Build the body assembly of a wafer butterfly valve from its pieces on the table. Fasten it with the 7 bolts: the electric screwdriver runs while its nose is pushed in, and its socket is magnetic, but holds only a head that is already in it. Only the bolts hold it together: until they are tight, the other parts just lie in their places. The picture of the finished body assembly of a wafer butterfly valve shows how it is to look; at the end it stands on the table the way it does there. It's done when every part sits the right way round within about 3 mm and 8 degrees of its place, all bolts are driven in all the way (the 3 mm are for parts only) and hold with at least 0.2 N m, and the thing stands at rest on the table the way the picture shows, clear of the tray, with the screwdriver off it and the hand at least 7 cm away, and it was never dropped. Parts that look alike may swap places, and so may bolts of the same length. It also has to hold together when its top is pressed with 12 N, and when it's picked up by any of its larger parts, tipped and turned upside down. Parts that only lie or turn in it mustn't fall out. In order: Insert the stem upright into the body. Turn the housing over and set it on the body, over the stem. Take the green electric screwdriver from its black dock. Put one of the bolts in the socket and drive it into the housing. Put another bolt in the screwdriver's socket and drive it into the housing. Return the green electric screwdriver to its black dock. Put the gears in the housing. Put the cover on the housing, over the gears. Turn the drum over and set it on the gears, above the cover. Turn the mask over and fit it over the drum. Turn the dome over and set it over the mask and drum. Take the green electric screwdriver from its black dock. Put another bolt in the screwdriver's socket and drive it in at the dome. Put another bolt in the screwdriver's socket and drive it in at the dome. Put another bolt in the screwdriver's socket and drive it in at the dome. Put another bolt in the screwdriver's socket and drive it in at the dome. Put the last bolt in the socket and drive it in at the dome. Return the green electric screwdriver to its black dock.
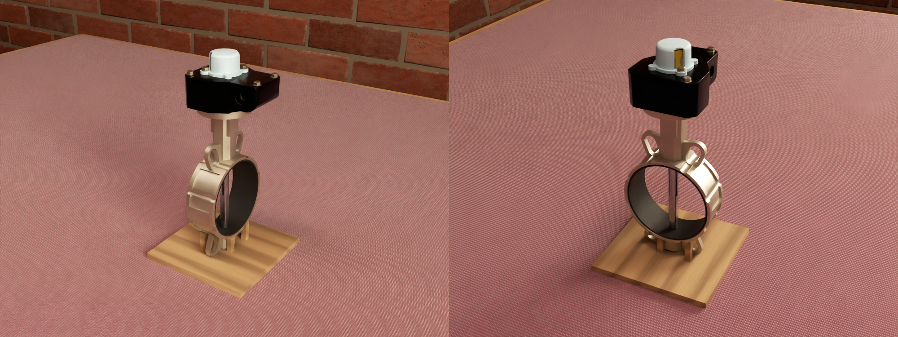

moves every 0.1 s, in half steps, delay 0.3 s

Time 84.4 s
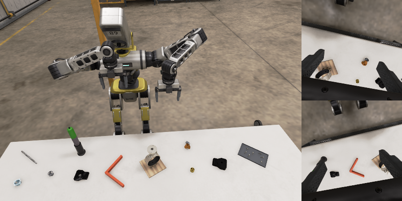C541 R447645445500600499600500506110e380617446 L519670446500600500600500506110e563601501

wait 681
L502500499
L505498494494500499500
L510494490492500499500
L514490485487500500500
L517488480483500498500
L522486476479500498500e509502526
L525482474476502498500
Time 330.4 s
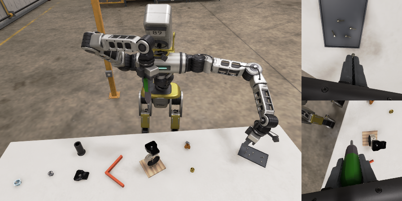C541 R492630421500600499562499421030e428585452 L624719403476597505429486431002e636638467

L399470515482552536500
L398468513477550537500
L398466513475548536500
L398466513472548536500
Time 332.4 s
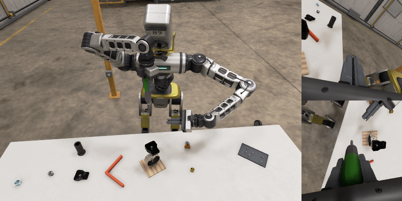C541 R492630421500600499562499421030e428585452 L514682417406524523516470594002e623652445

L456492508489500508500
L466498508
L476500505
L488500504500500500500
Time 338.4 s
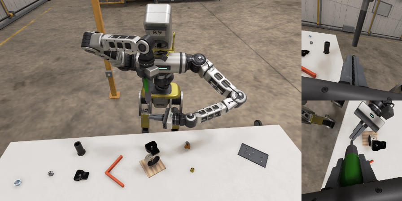C541 R493630421500600499562499421030e428584452 L492676421403509524524500597002e611662437

R500508500
R500506500
R500506500
R501508502
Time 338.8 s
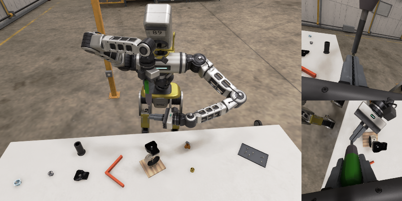C541 R493633421500600499562499421030e428585452 L492676421403509524524500597002e611662437

R501508502 L500496500
R500510500
R500510500
hold
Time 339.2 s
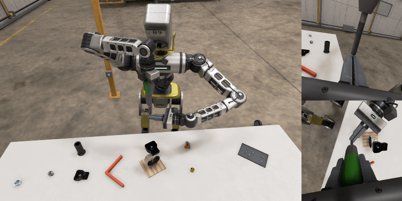C541 R493634421500600499562499421030e428585451 L492677421403509524524500597002e611662437

R500506500
hold
R500502500
R498500501
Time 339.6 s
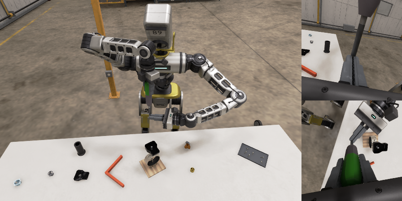C541 R493635421500600499562499421030e428585451 L492677421403510523524500597002e611661437

R500498503
R501496502
R500494500
hold
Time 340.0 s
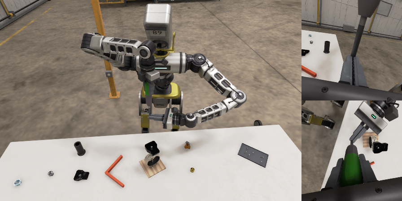C541 R493635421500600499562499421030e428585451 L492677421403509524524500597002e611661437

R500498500
hold
hold
hold
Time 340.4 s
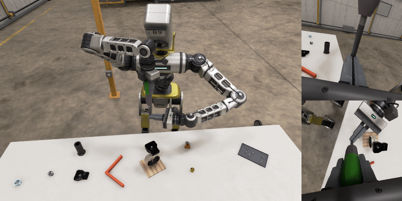C541 R493634421500600499562499421030e428585451 L492676421403509524524500597002e611661437

hold
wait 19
L500502500500500500515
L500502500500500500507
hold
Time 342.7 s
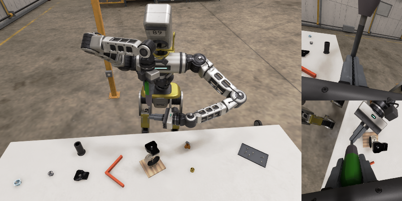C541 R493635421500600499562499421030e428585451 L492676421403509524524500597002e611662437

hold
hold
hold
L500498500500500500508
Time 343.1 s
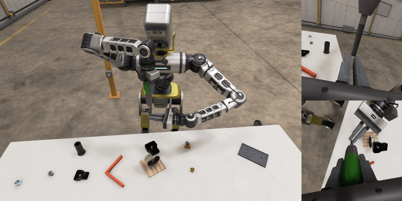C541 R493634421500600499562499421030e428585451 L492677421403509524524500597008e611662437

R500496500
R500490500
R501484502
R501482502
R500480500
R500482500
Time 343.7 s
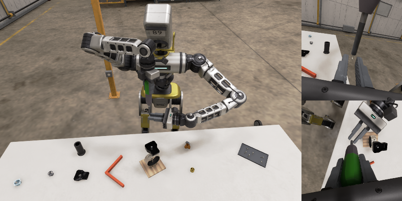C541 R493633421500600499562499421030e428585451 L492676421403509524524500597016e611662437

hold
hold
hold
hold
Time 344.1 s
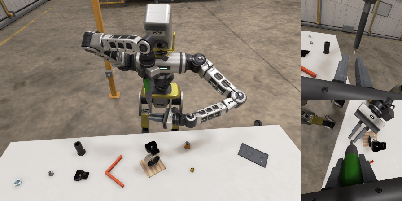C541 R493630421500600499562499421030e429584452 L492676421403509524524500597016e611662437

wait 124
R501504484500504500500 L510500497
R504514465500510500500 L527500493502500499500
R506522444500516500500e524508482 L546502488508498494500
R508526430500522500500 L558506487514498489504
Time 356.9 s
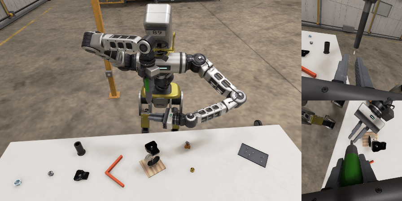C541 R493630421500600499562499421030e429584452 L493676421403509524524500597016e611662437

R510528423498524501500 L568512487526496481500
R511532417498526501500 L576520486535494474500
R510532423500524500500 L584526485541490467500e537448527
R507532432499520498500 L586530486545488464500
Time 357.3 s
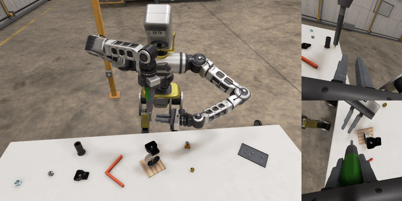C541 R495635408500600500550500414030e433586448 L503677418404513523522490597020e616659441

R505532449497516500500 L586530486547484463500
R502530466498510501500 L585530487547482463500
R502524483500506500500 L585530487547480463500
R501518494 L585530487547476463500
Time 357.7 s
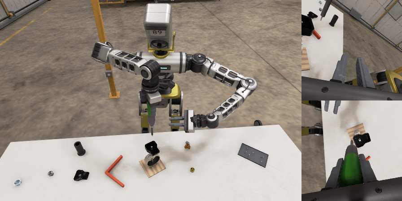C541 R497643392500600499535499406030e442592440 L522683415407529522507456589020e625648447

R500510500 L585528487544474462500
L585528484543472463500
L585528484541470465500
L586528486538466464504e510480517
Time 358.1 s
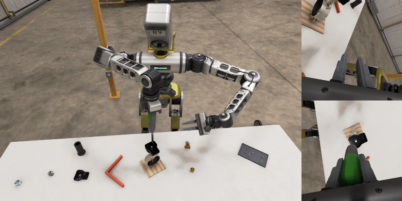C541 R497648388500600499531499405030e444595437 L541690412414547520477429567020e630642454

L586530486538464464500
L588530484537462465500
L588530484535460467500
R500498500 L586528486532460466500
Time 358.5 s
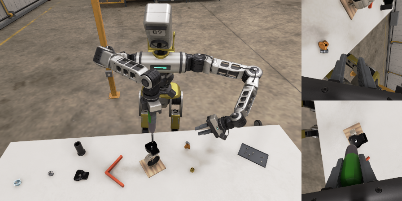C541 R497649388500600499532499405030e444595437 L560696409424563518445424534024e633638459

L586526486529458466500
L588528484529454466503
L590528483528452467500
L590526483523452468497
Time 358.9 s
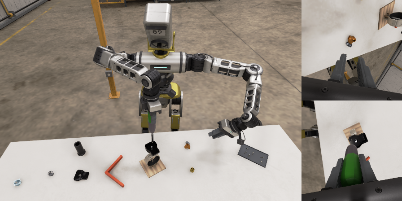C541 R497649388500600499532499405030e443595437 L579702405437576515423437495024e634636462

L588528484522450469500
L590528483519448469500e498492494
Re504498505 L590528483517448470500
L591526485513448470500e497496492
